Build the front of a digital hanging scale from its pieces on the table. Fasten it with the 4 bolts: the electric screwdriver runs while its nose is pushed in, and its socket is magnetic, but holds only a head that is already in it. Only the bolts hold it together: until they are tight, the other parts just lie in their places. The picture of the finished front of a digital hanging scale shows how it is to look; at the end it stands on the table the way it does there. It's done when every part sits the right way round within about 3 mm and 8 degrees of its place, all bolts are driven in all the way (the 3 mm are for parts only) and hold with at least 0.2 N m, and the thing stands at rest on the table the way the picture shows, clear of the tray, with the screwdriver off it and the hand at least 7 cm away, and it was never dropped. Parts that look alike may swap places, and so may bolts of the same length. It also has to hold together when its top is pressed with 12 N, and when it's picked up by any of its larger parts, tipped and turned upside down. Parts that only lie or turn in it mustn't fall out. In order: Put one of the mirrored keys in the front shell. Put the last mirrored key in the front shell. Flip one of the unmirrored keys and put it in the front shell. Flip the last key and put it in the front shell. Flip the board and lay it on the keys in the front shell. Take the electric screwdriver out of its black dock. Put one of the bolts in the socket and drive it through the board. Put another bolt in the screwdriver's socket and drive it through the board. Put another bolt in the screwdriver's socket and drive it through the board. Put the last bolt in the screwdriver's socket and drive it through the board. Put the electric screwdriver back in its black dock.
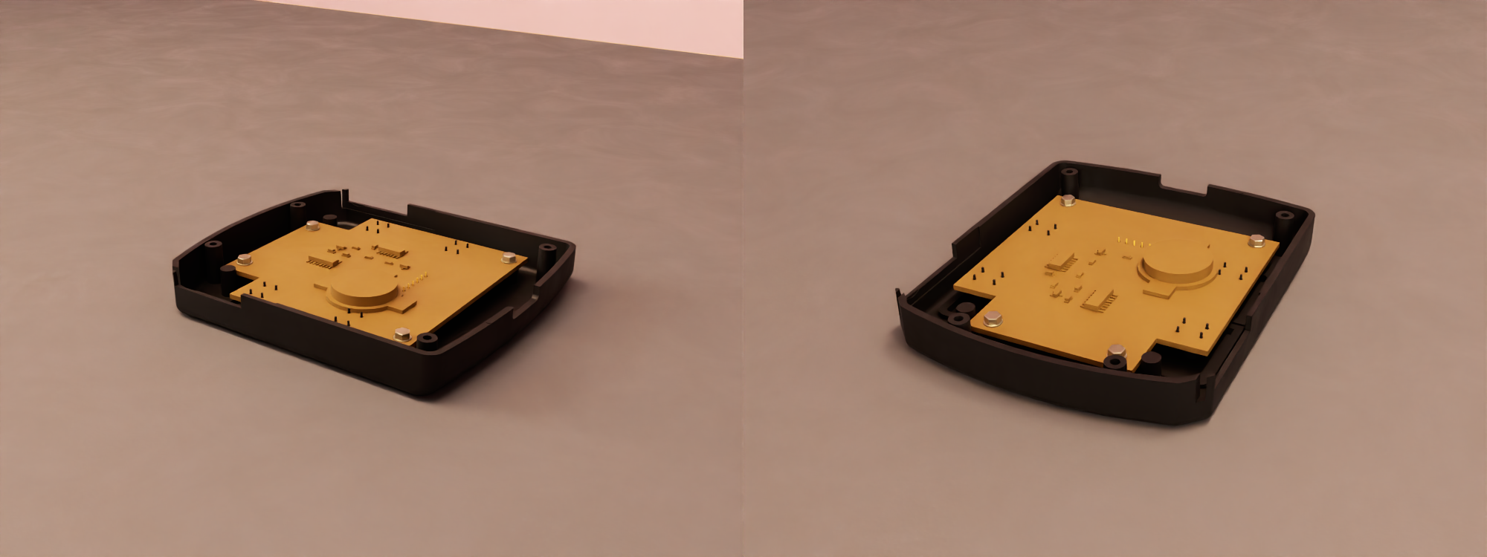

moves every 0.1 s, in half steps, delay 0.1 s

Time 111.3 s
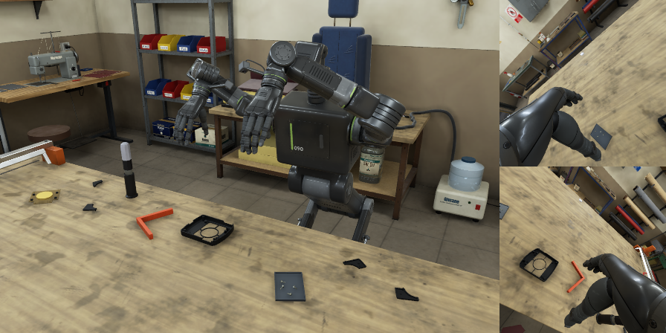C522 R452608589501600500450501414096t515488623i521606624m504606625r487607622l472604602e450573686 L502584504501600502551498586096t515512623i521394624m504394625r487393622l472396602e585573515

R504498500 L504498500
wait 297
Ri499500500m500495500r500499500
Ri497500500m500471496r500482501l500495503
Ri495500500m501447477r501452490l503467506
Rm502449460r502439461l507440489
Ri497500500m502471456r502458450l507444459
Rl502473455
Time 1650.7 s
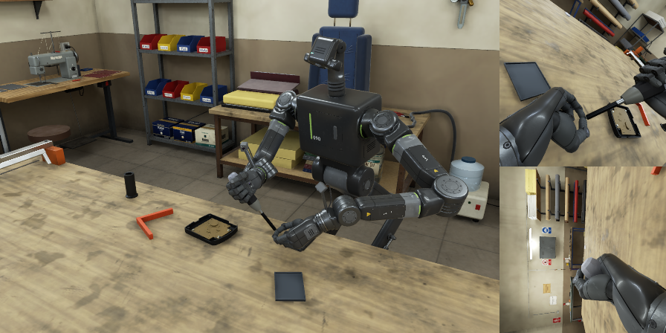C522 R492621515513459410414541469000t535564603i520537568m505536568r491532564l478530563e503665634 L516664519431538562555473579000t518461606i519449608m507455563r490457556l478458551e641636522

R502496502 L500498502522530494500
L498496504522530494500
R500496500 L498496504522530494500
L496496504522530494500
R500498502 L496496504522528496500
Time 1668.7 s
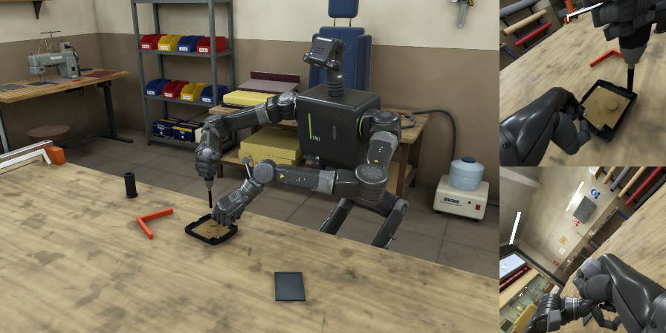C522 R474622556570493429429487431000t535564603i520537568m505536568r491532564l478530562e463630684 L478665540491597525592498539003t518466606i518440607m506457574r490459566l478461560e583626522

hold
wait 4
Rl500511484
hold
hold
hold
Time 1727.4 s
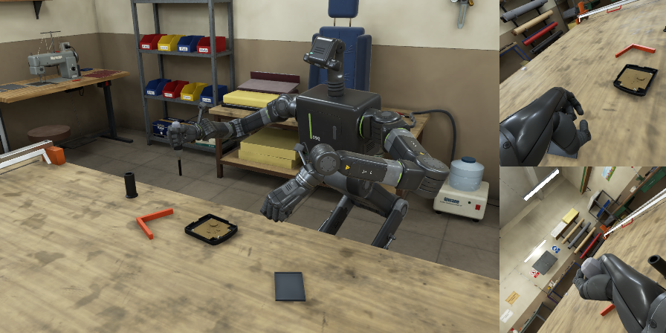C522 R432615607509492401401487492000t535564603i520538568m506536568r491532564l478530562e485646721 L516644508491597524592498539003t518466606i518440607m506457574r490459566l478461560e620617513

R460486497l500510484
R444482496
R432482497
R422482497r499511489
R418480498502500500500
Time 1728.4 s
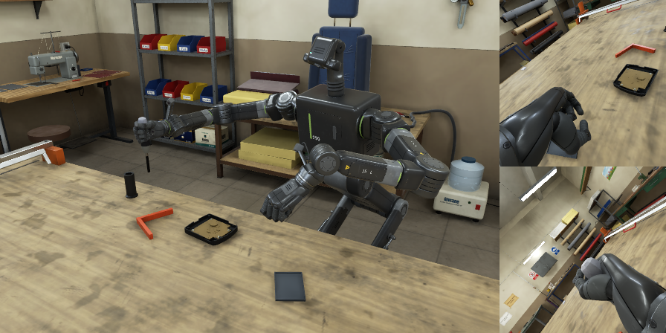C522 R400610605510491401401487491000t535564603i520538568m506536568r491532564l479530562e470622713 L516644508491597524592498539003t518466606i518440607m506457574r490459566l478461560e620617513

R426488503
R442500498e481490451
R462510499l499511485
R480526501m499508492
R492538501t500501499
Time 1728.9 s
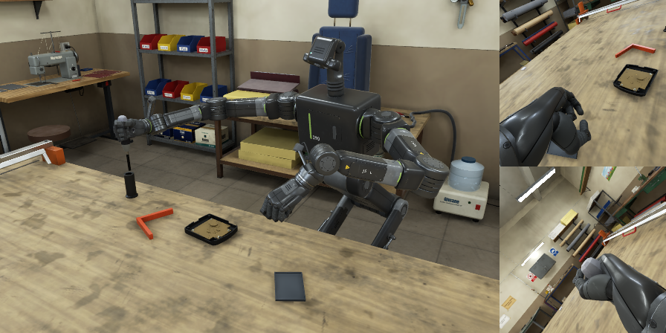C522 R383609606510492401401487491000t535564603i520538568m506536568r491532563l479530561e464616702 L516644508491597524592498539003t518466606i518440607m506457574r490459566l478461560e620617513

R500550498
R504554496
R504554496m500508492 L502498500
R504546498l499511486
R504538500i501509490
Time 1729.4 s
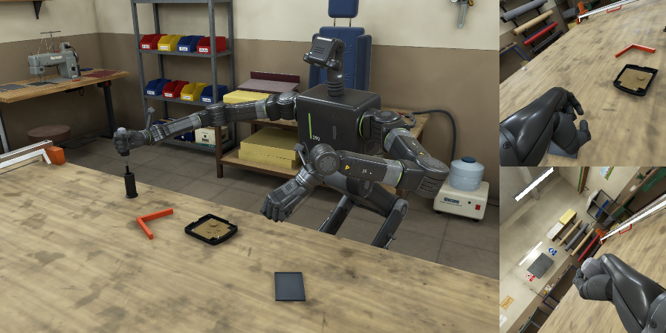C522 R382621605509492401401487492000t535564602i520538568m505536568r491532563l478530561e464622699 L516644508491597524592498539003t518466606i518440607m506457574r490459566l478461560e620617513

R504524502
R504514500
R504502498
hold
hold
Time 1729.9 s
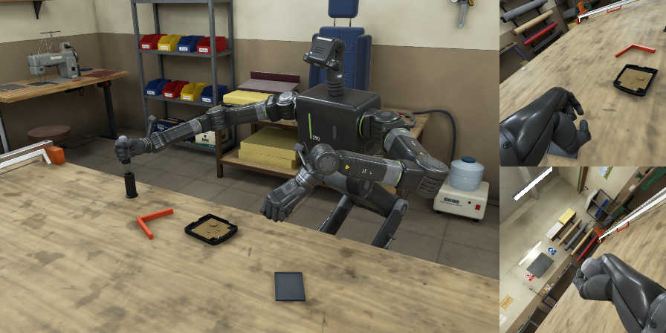C522 R382628605509492401401487492000t535564602i520538568m505536568r491532564l478530562e465626698 L516644508491597524592498539003t518466606i518440607m506457574r490459566l478461560e620617513

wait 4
Rm500508493r499511490
hold
R504498500
R504502500
R504508500
R504508500
R504508500
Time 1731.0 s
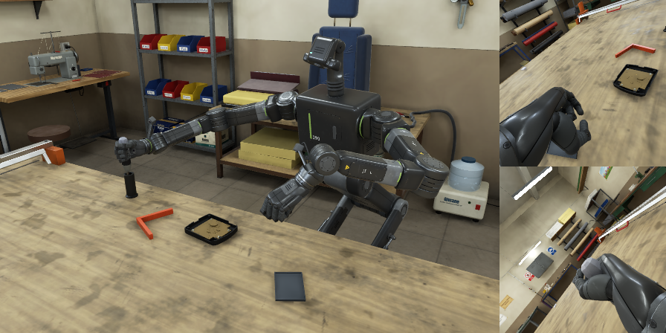C522 R382629605509492401401487492000t535564602i520538568m505536568r491532564l478530562e465626698 L516644508491597524592498539003t518466606i518440607m506457574r490459566l478461560e620617513

R504508500
R502508500
R502508500
R502506500
R504508500
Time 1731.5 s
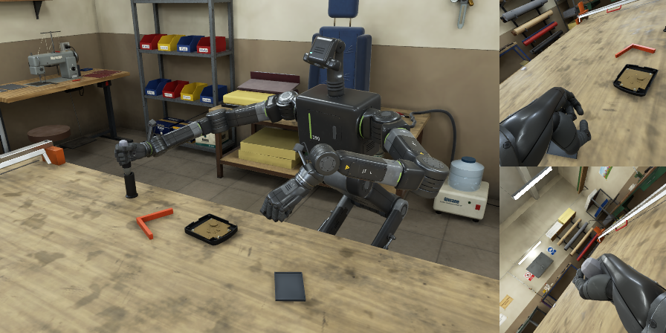C522 R382632605509492401401487492000t535564602i520538568m505536568r491532564l478530562e465628697 L516644508491597524592498539003t518466606i518440607m506457574r490459566l478461560e620617513

R502494500m500508492
R502494500
hold
Rr498511490
hold
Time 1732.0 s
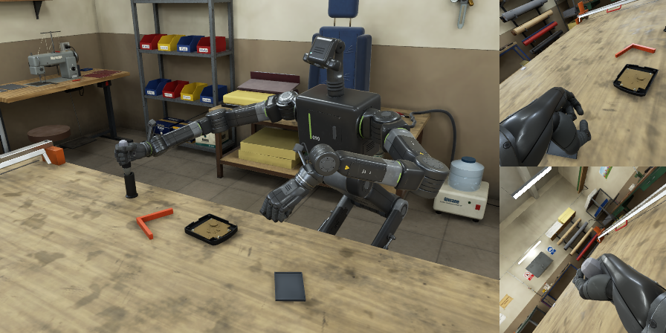C522 R381632605509492401401487492000t535564602i520538568m505536568r491532564l478530562e465627697 L516644508491597525592498539003t518466606i518440607m506457574r490459566l478461560e620617513

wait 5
R504496500
R504498498r499511489
hold
R506498496l499510485
R508498497
R510498497
R508498501l500510485
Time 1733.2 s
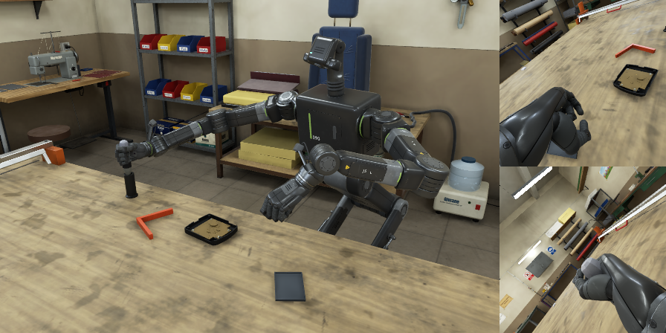C522 R382632605509492401401486492000t535564602i520538568m505536568r491532564l478530562e465628697 L516644508491597524592498539003t518466606i518440607m506457574r490459566l478461560e620617513

R508496507m500508491
R503496510
R499496510
R498492506
R496492502
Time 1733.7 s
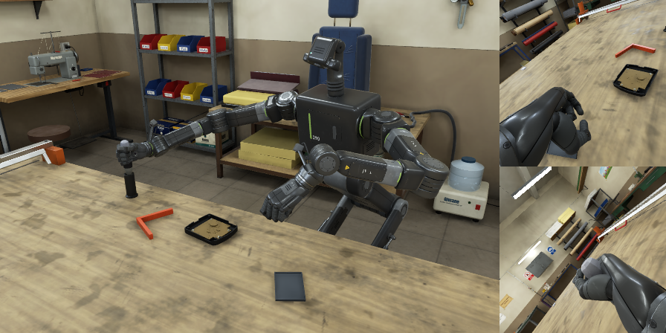C522 R382632606509492401401487492000t535564602i520538568m506536568r491532564l478530562e465628698 L516644508491597524592498539003t518466606i518440607m506457574r490459566l478461560e620617513

R496494498
R494494494
R496496494m500508492
R499496492
R503496492
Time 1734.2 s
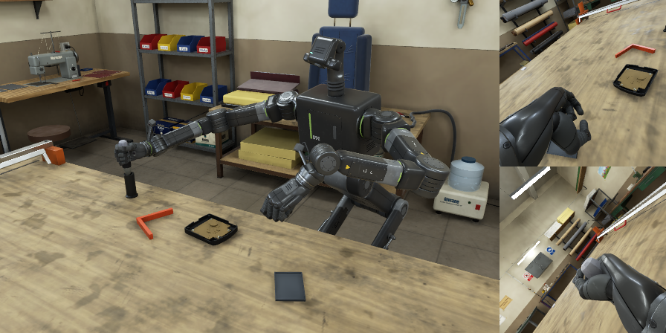C522 R381632606509492401401488492000t535564602i520538568m506536568r491532564l478530561e465627697 L516644508491597524592499539003t518466606i518440607m506457574r490459566l478461560e620617513

R507496492
R510496495
R514496497
R512496499
R506496502
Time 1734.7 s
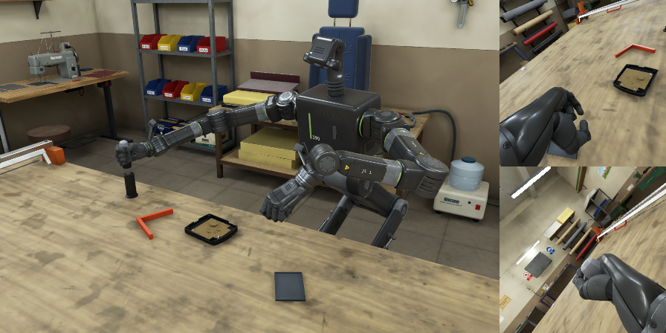C522 R382632605509493401401487492000t535564602i520538568m506536568r491532564l478530561e465628697 L516644508491597524592498539003t518466606i518440607m506457574r490459566l478461560e620617513

R500496504r499511490
hold
hold
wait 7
R504498500
R504502500
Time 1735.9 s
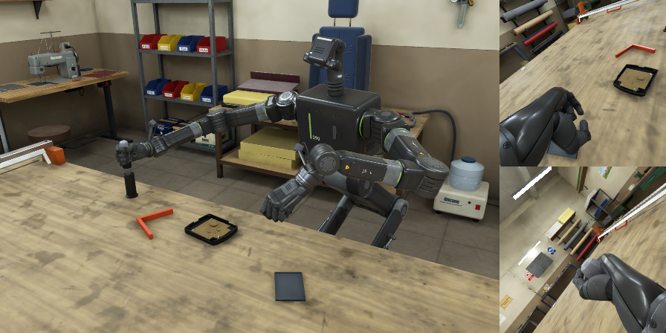C522 R382632605509492401401487492000t535564602i520538568m506536568r491532564l478530561e465628697 L516644508491597524592498539003t518466606i518440607m506457574r490459566l478461560e620617513

R502506500
R502506498
R502508498
R502510498
R502494498
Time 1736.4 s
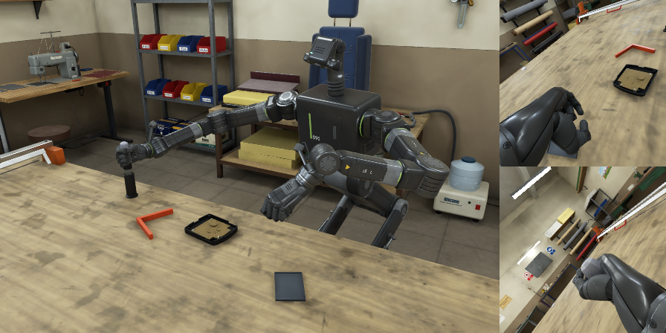C522 R382634606509492401401487492000t535564602i520538568m506536568r491532564l478530561e465629697 L516644508491597524592499539003t518466606i518440607m506457574r490459566l478461560e620617513

hold
hold
hold
hold
Rl499511486
hold
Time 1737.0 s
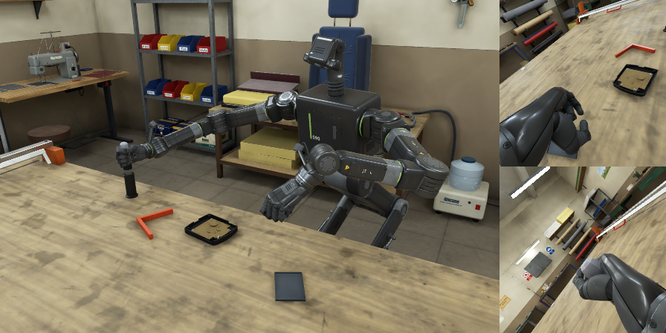C522 R382634606509492401401488492000t535564602i520538568m506536568r491532564l478530562e465628697 L516644508491597524592498539003t518466606i518440607m506457574r490459566l478461560e620617513

hold
Rm499508492
hold
R502494498t499500501i500501500m500502499r499505496l499506493
Rt499489510i500496518m500501509r499502500l499506494
Rt495465522i501515547m500515538r499504523l501501505
Rt487441521i503551556m499545553r498526549l498513533
Rt483444510i503564536m499566542r497560553l494545545
